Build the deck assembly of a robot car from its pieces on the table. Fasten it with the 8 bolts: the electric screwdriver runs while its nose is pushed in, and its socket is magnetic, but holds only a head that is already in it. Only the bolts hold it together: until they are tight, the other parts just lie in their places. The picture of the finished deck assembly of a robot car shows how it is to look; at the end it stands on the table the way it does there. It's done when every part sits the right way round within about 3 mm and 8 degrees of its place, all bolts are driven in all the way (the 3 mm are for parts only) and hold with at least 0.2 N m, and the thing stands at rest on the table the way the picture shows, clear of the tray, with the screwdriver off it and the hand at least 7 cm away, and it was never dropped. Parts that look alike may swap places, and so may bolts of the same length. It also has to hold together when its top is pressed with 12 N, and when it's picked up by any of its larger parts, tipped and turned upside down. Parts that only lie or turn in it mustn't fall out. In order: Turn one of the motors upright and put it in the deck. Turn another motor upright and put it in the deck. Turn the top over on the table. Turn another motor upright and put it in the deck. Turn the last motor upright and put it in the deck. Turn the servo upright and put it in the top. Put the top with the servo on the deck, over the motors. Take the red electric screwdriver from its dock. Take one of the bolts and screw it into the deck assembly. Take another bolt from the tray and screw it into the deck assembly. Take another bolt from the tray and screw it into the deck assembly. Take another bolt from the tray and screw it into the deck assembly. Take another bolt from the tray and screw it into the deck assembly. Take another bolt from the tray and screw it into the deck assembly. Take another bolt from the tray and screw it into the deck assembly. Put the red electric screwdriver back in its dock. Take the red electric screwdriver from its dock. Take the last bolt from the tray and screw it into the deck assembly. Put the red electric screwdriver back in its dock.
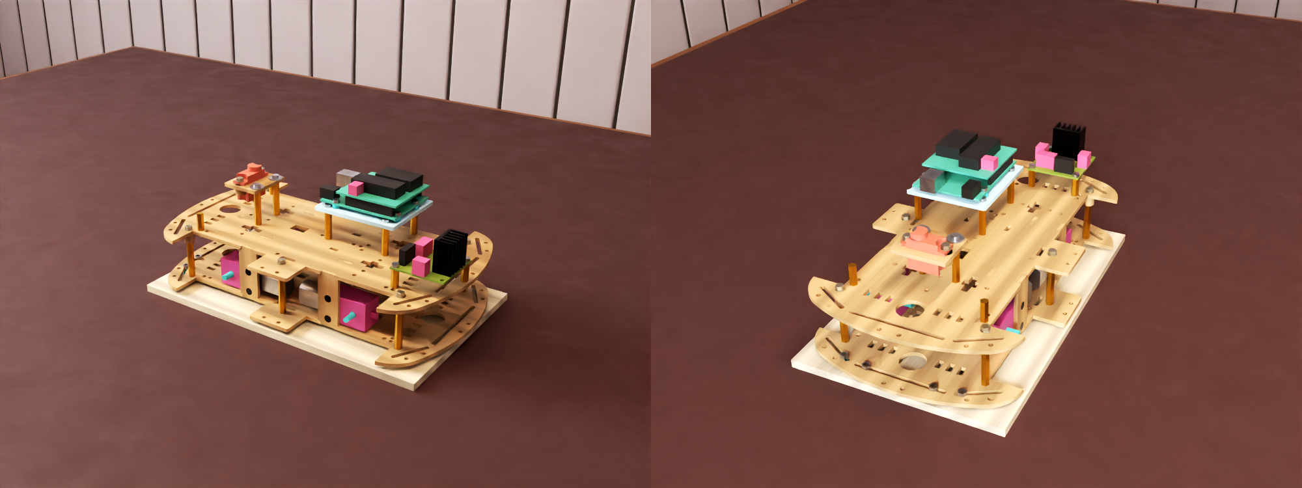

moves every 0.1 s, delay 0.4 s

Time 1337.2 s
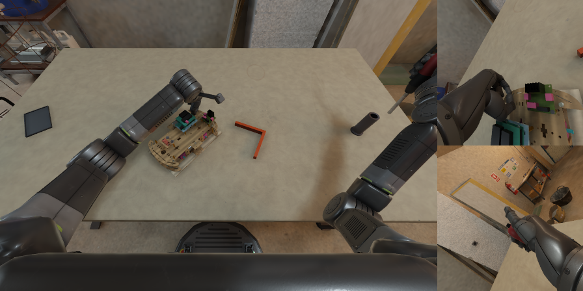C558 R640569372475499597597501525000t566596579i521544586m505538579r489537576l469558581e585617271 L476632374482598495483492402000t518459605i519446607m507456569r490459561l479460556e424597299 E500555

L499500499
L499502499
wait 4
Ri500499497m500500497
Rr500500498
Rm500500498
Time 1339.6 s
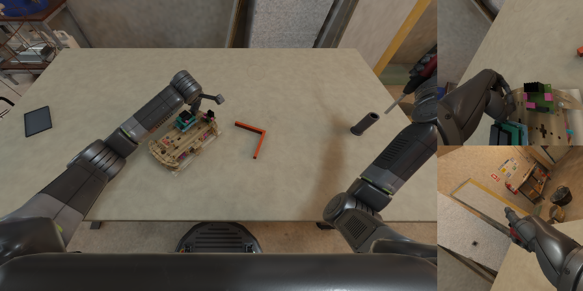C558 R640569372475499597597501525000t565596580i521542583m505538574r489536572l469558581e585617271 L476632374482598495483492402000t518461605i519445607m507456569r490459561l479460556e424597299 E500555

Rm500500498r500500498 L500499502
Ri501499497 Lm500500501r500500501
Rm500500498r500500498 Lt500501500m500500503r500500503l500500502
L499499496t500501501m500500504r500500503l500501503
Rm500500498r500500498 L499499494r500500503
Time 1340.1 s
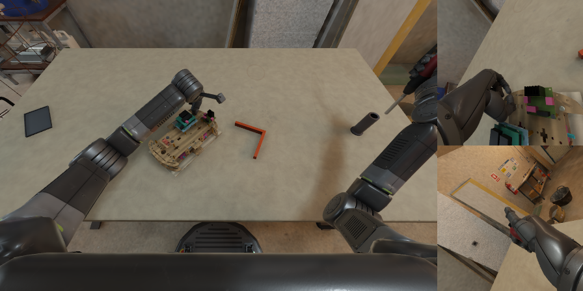C558 R640569372475499597597501525000t565596579i521541582m505537573r489535571l469558581e585617271 L476632376482598495483492402000t518461605i518443608m507456569r490459561l479460556e425597299 E500555

L498499494t500501501
Rm500500498 L498499495i500502500
Rr500500498 L497500494
L497501494i501504499
Rm500500498 L497501495500500500500i501505498
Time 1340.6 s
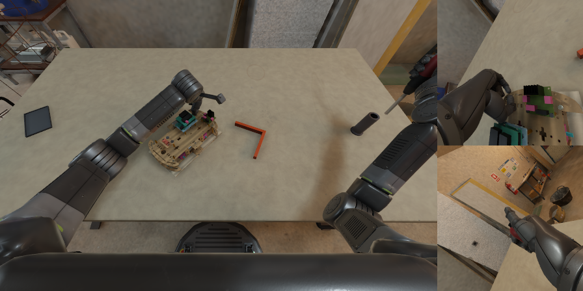C558 R639569372475499597597501525000t565596579i522541582m505537572r489535570l469558581e585617271 L477632375482598496483492402000t518462606i518441608m507456573r490459565l479461559e425597299 E500555

L498499497t500502500i500501499
Rr500500498 L499496500i500499500
Rm500500498 L500491501t500503500i500496500
L500485502m499500501
L499484501l500500501
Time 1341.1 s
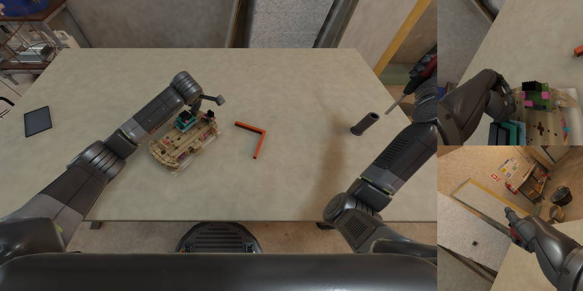C558 R639569372475499597597501525000t565596579i522541582m505536572r489535570l469558581e585617271 L476632373482598496483493402000t518463607i519444607m507456573r490459565l479461559e424598298 E500555

L499489500
Lr500500501
hold
hold
hold
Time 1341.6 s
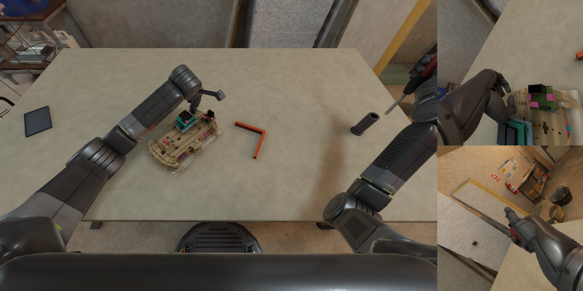C558 R639569372475499597597501525000t565596579i522541582m505536572r489534569l469558581e585617271 L476627374482598496483493402003t518466607i519440607m506456574r490459565l479461559e424596299 E500555

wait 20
R497498499 L498497499
R486498499500497500500 L495486498
R472497499500494500500 L490473497500501500500
R459497499501491500500 L479466498500505499500
R452496499501489501500 L467466498499511497500
R447497500501488501500m500500498 L455475498498519495500
R447496501501488500500 L449486498498526494500t500501500
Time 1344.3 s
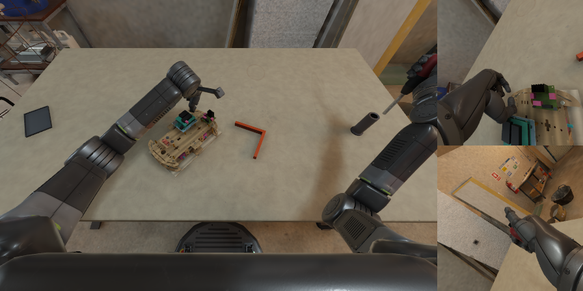C558 R636569372473499596596501527000t565596579i522541582m505536572r489534569l469558581e584618271 L475624373482598496483493402003t518466607i519440607m506456574r490459566l479461560e424595300 E500555

R447497501501488500500 L448498498498530493500
R448497500501488500500e497505488 L451507498499532492500
R449498499501487501500i500499497e504505485 L462521498499532492500
R450499499501487501500 L475531498499530493500
R449500500501488501500r500500498e496504493 L488533499498525494500
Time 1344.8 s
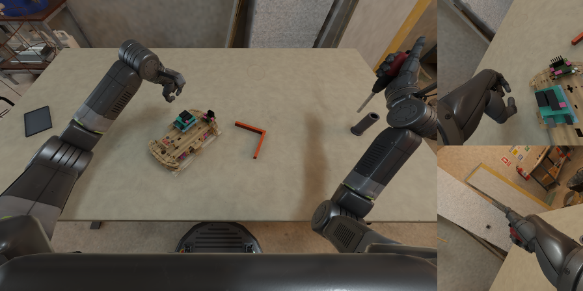C558 R611568372455497589589501545000t565596579i522541582m505536572r489534569l469558581e578622268 L456612373487599498454493411004t518467607i519440607m506456574r490459566l479461560e408590296 E500555

R447500500501488500500m500500498e502503491 L495526500499518496500
R447501499501488500500 L499515499500510498500
R448501499501487501500
R449499500502488501500m500500498e496501500 L500499498500501500500
R449497501502488500500e507498501 L500499499
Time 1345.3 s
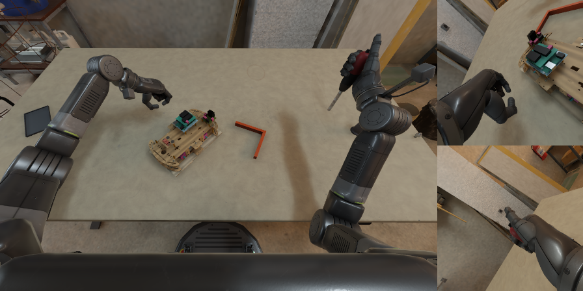C558 R584569372438494578578502562000t565596579i522540581m505536571r489534569l469558581e576624263 L442625373499600499417499444004t518467607i519440607m506456574r490459566l479461560e399590290 E500555

R450498501501488500500r500500498
R450498501501488501500
R448498501501488501500e499497509
R446499501501488500500m500500498e505495511
R447499501501488500500
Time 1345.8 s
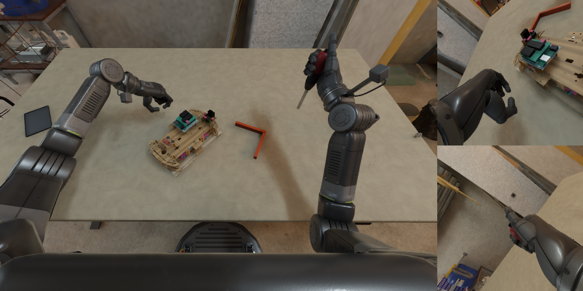C558 R557569372423491563563500578000t565596579i522540581m505536571r489534569l469558581e575625261 L442627373500600499414500449004t518467607i519440607m506456574r490459566l479461560e401591290 E500555

R447499501501488500500
R448498501502488501500e501493517
R448499501501488500500
R448499500501488500500e499490520
R447497500501488501500e500488523
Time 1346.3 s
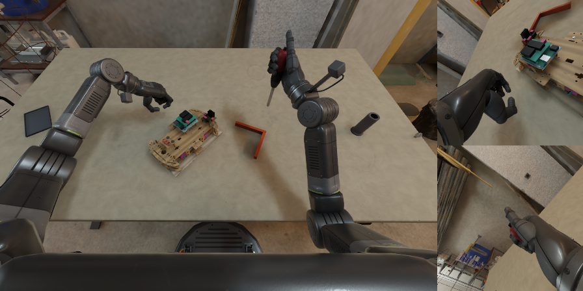C558 R529569372412488545546500589000t565596579i522540581m505536571r489534568l469558581e574623266 L442627373500600499414499449004t518467607i519440607m506456574r490459566l479461560e401591290 E500555

R448498500501488501500
R449499500502488500500
R447499501502488500500
R446499502501489500500
R446499502501488500500r500500498
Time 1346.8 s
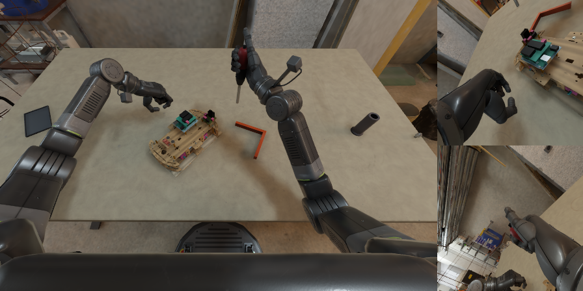C558 R502569372404485525526498597000t565596579i522540581m505536571r489534568l469558581e573619275 L442627373500600499414500449004t518467607i519440607m506456574r490459566l479461560e401591290 E500555

R450500500502488500500
R466505500502491500500m500500498
R481510500500494500500e519463529
R492513501500495500500
R496513501501495500500
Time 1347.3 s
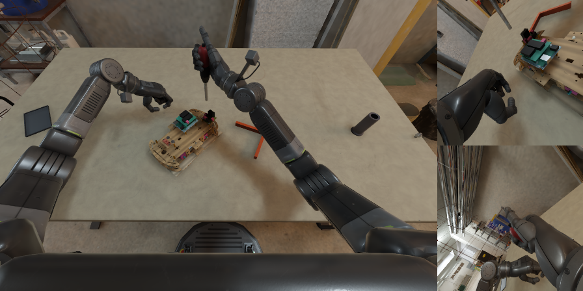C558 R474569372401484504505496600000t565596579i522540581m505536571r489533568l469558581e567611289 L442627373500600499414500449004t518467607i519440607m506456574r490459566l479461560e401591290 E500555

R499515502501496499500m500500498r500500498
R499517500500497499500e501483510
R500515499
R501509498
R501501499501500499500m500500498r500500498
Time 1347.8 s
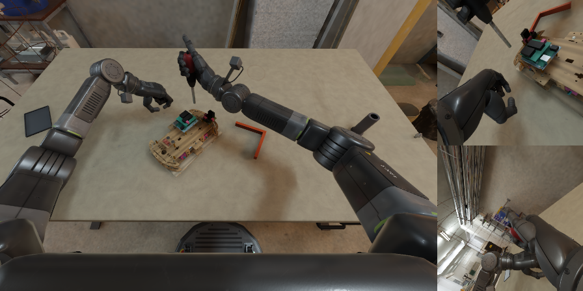C558 R464576372402482492493494600000t565596579i522540581m505535571r489533568l469558581e575590305 L442628373500600499414499449004t518467607i519440607m506456574r490459566l479461560e401591290 E500555

hold
hold
hold
hold
hold
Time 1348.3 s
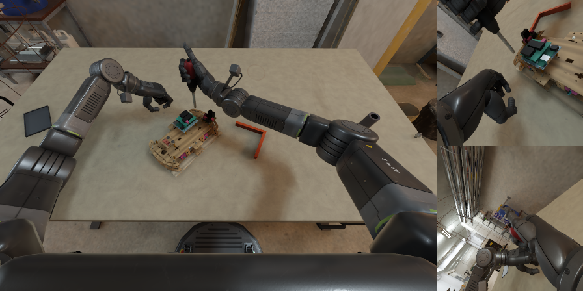C558 R464581372402483491492494599000t565595579i522540581m505535570r489533567l469558581e576586307 L442627372500600499414500449004t518467607i519440607m506456574r490459566l479461560e401591290 E500555

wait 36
R500501499
R498508500501500499500
R497513500502499498500
R497513500
R499509499
hold
hold
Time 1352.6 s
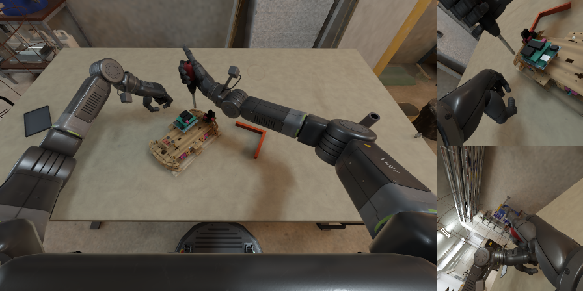C558 R464583372402484491491493599000t565595579i522540581m505535570r489533567l469558581e575586307 L442627373500600499414500449004t518467607i519440607m506456574r490459566l479461560e401591290 E500555

R501498499
hold
hold
hold
hold
hold
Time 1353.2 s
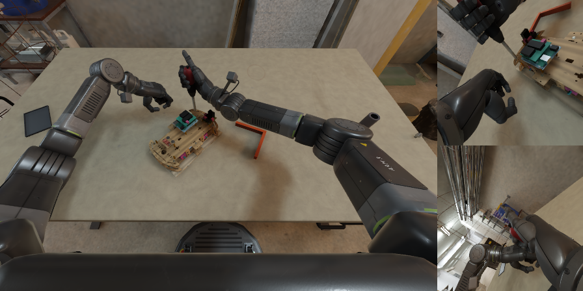C558 R463587372402485490491493599000t565595579i522540581m505535570r489533567l469558581e573585308 L442627373500600499414500449004t518467607i519440607m506456574r490459566l479461560e401591290 E500555

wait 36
R501501498
R501504498
R500506499
R500507499
R500507499
Rr500500498
Rm500500498
hold
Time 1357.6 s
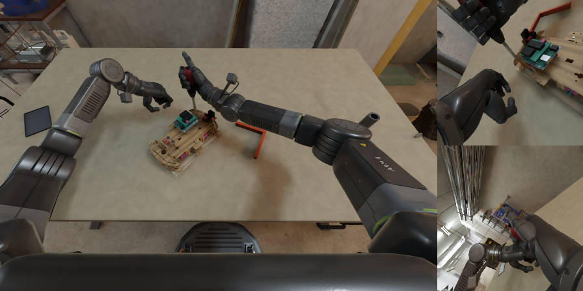C558 R463588372402485489491492599000t565595579i522540581m505535570r489533567l469558581e573586308 L442627373500600499414500449004t518467607i519440607m506456574r490459566l479461560e401591290 E500555

R502504499
Rm500500497
R501503499
R501503499r500500498
hold
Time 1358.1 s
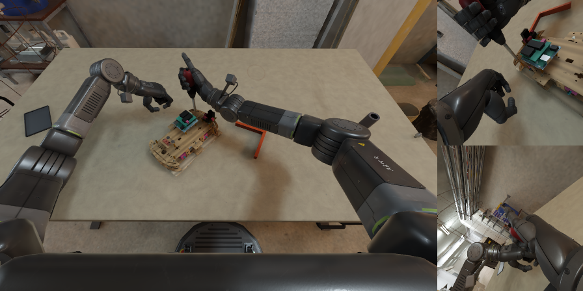C558 R462589372402486489490492599000t565595579i522539581m505535570r489533567l469558581e572586308 L442627373500600499414500449004t518467607i519440607m506456574r490459566l479461560e401591290 E500555

Ri500499497
Rr500500498
hold
hold
Rr500500498e497515493
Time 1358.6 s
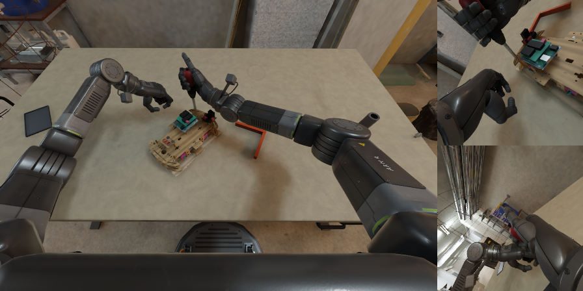C558 R462589373402486489490492599000t566595579i522539581m505535570r489532567l469558581e572585308 L442627373500600499414500449004t518467607i519440607m506456574r490459566l479461560e401591290 E500555

R501501499
R501498499
R501491498
R502484498
R502480498
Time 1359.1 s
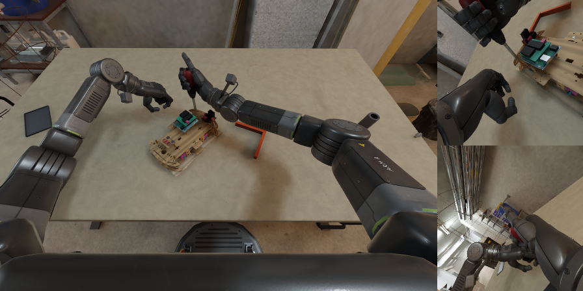C558 R462589373402486489490492599000t566595579i522539580m505534569r489532566l469558581e572587307 L442627373500600499414500449004t518467607i519440607m506456574r490459566l479461560e401591290 E500555

hold
R501495498
R501498499
hold
R501498499
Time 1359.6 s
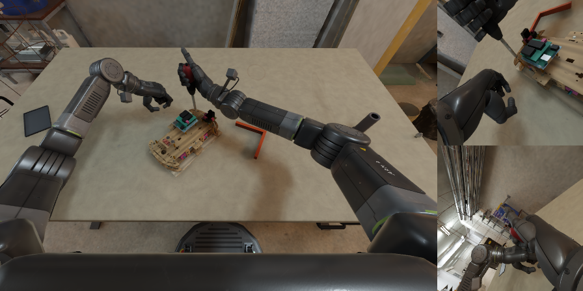C558 R463584372402485490491492599000t565595579i522539580m505534569r489532566l469558581e573588306 L442627372500600499414500449004t518467607i519440607m506456574r490459566l479461560e401591290 E500555

hold
hold
hold
hold
hold
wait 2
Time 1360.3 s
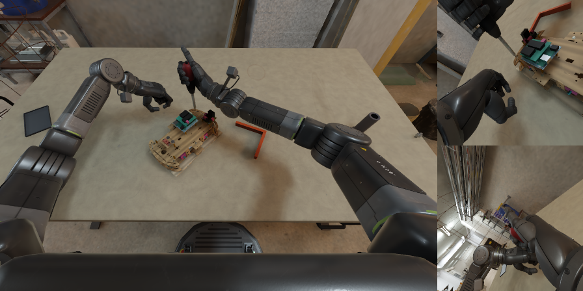C558 R463583372402485490491493599000t565595579i522539580m505534569r489532566l469558581e574588306 L442627372500600499414500449004t518467607i519440607m506456574r490459566l479461560e401591290 E500555

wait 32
R501497498
R499494496500501501500
R497492495
R497498496
R499504498
R500505498500500500500
hold
R501498499
hold
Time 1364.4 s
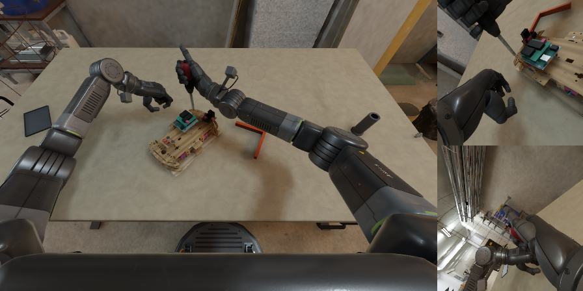C558 R462582371402484491492493599000t565595579i522539580m505534569r489532566l469558581e573591305 L442627372500600499414500449004t518467607i519440607m506456574r490459566l479461560e401591290 E500555

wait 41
R501499499
R501500499
R501501499
R500501499
R500501499
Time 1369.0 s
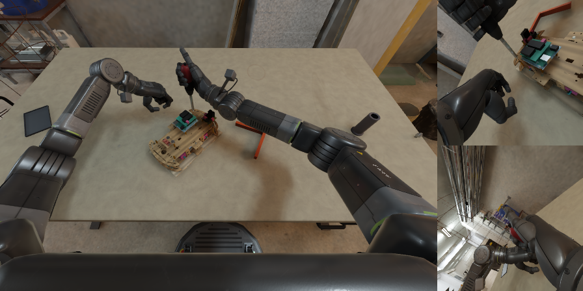C558 R462584371402483491492493599000t565595579i522539580m505534569r489532566l469558581e572591305 L442627372500600499414500449004t518467607i519440607m506456574r490459566l479461560e401591290 E500555

hold
R501499499
hold
hold
hold
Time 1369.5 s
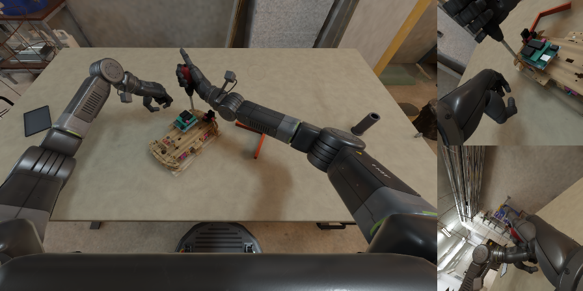C558 R461585371402483491492493599000t565595579i522539580m505534569r489532566l469558581e572591305 L442627372500600499414500449004t518467607i519440607m506456574r490459566l479461560e401591290 E500555

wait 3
R501500498
hold
R501501498
R501501499
hold
hold
R503500500
R503499500
R502499500
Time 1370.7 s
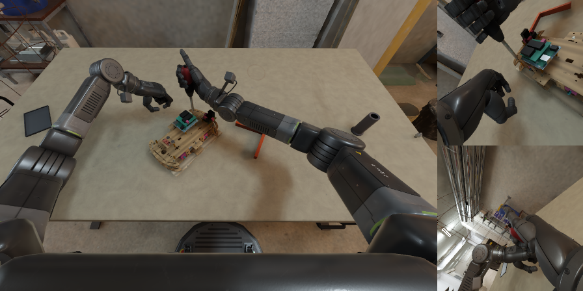C558 R461585371402484490492492599000t565595579i522539580m505534569r489532566l469558581e572591305 L442627373500600499414500449004t518467607i519440607m506456574r490459566l479461560e401591290 E500555

R500496500
R499497499
R499497498r500500498
R500498497
R501498497
R501499497r500500498
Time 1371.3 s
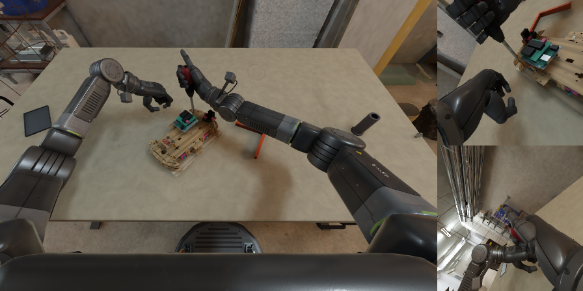C558 R462586371402483491492493599000t565595579i522539580m505534569r489532566l469558581e572591305 L442627373500600499414500449004t518467607i519440607m506456574r490459566l479461560e401591290 E500555

R502499497
R502499498
R502499500
R502499500
R502499500
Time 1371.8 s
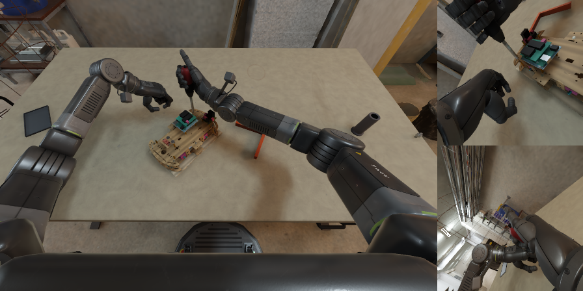C558 R461586371402484491492493599000t565595579i522539580m505534569r489532566l469558581e572591305 L442627372500600499414500449004t518467607i519440607m506456574r490459566l479461560e401591290 E500555

R501499499
R500499499
hold
R501499499
R501499499
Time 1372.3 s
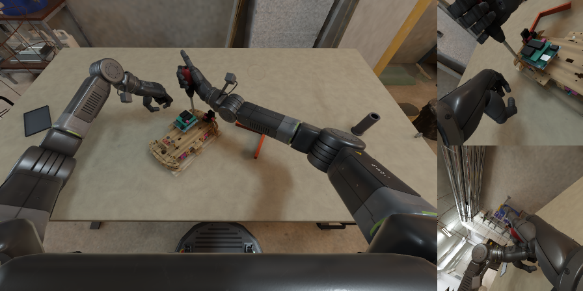C558 R462586371402483490492493599000t565595579i522538580m505534569r489532566l469558581e572591305 L442627372500600499414500449004t518467607i519440607m506456574r490459566l479461560e401591290 E500555

hold
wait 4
Re497505497
hold
hold
hold
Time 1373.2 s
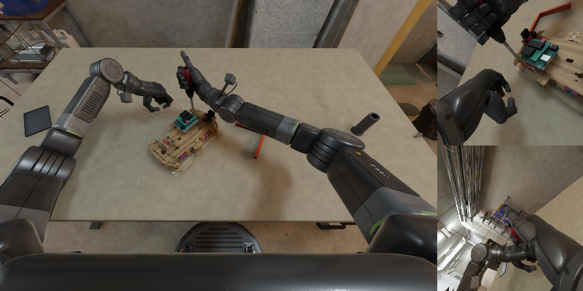C558 R461587371402483490492493599000t565595579i522538580m505534569r489532566l469558581e572591305 L442627372500600499414500449004t518467607i519440607m506456574r490459566l479461560e401591290 E500555

hold
hold
hold
hold
hold
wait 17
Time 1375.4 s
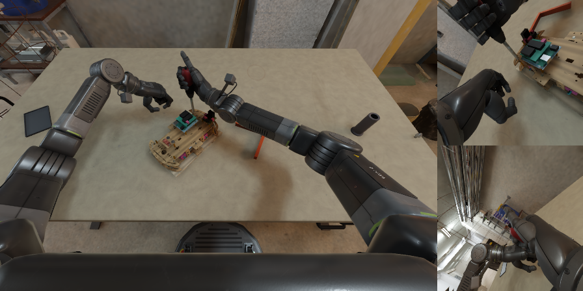C558 R461587371402483490492493599000t565595579i522538580m505534569r489532566l469558581e571593304 L442628373500600499414500449004t518467607i519440607m506456574r490459566l479461560e401591290 E500555

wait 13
R501500499
R501503499
R500506499
R500508499
R501507499
R501505499
hold
hold
hold
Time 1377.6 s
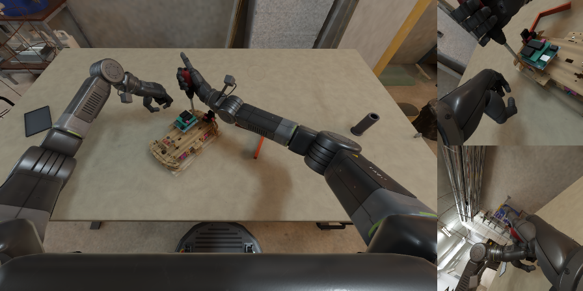C558 R461588371402484490491492599000t566595579i522539580m505534569r489532566l469558581e571593304 L442628373500600499414500449004t518467607i519440607m506456574r490459566l479461560e401591290 E500555

hold
hold
hold
hold
hold
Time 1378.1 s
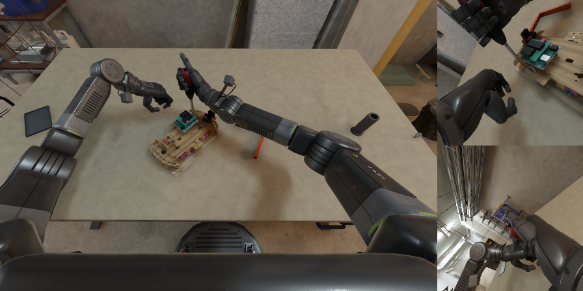C558 R461588371402484490491492599000t566595579i522539580m505534569r489531566l469558581e571593304 L442628373500600499414500449004t518467607i519440607m506456574r490459566l479461560e401591290 E500555

R501505499
hold
hold
hold
hold
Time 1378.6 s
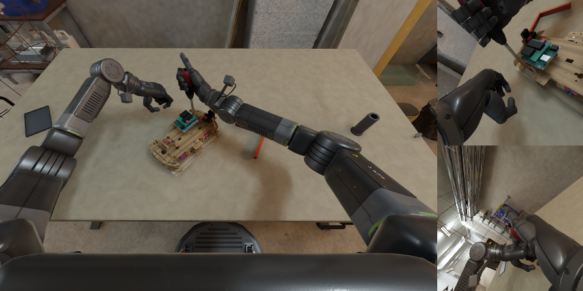C558 R461588371402484490491492599000t566595579i522539580m505534569r489531566l469558581e571593304 L442628373500600499414500449004t518467607i519440607m506456574r490459566l479461560e401591290 E500555

hold
hold
Rr500500498
hold
R502505499
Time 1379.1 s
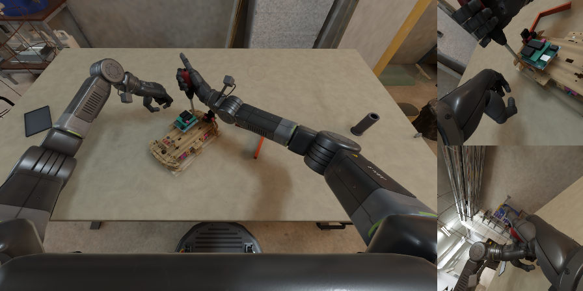C558 R461588371402484490491492599000t566595579i522538580m505534569r489531566l469558581e570593304 L442628373500600499414500449004t518467607i519440607m506456574r490459566l479461560e401591290 E500555

hold
hold
hold
hold
hold
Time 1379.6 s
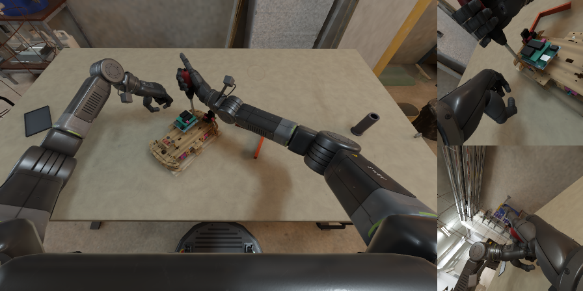C558 R461589371402484490491492599000t566595579i522538580m505534569r489531566l469558581e570593304 L442628373500600499414500449004t518467607i519440607m506456574r490459566l479461560e401591290 E500555

hold
R501505500
hold
Rr500501497
R502504499
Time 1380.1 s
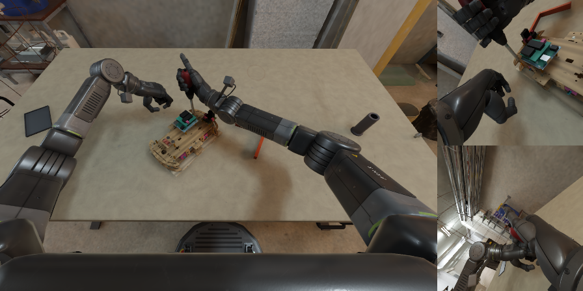C558 R461589371402484490491492599000t566595579i522538580m505534569r489531566l469558581e570593304 L442628373500600499414500449004t518467607i519440607m506456574r490459566l479461560e401591290 E500555

hold
hold
hold
Re497507496
Ri500500497m500500498r499500498
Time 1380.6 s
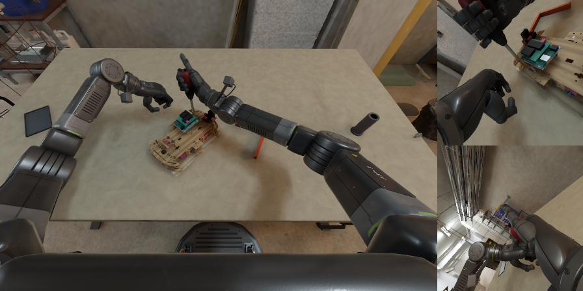C558 R461589371402484490491492599000t566595579i522538580m505534569r489531565l469558581e570593304 L442628373500600499414500449004t518467607i519440607m506456574r490459566l479461560e401591290 E500555

R502505499m500500497
hold
hold
hold
hold
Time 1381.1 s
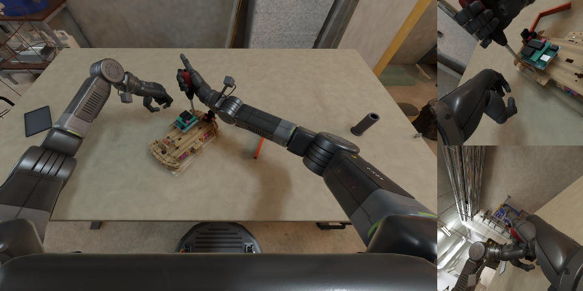C558 R461589371402484490491492599000t566595579i522538580m505534569r489531565l469558581e570594304 L442628373500600499414500449004t518467607i519440607m506456574r490459566l479461560e401591290 E500555

R501505499
hold
hold
R502505499
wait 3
R502498499
R504481499
R505468498
R504466497
R502480497
hold
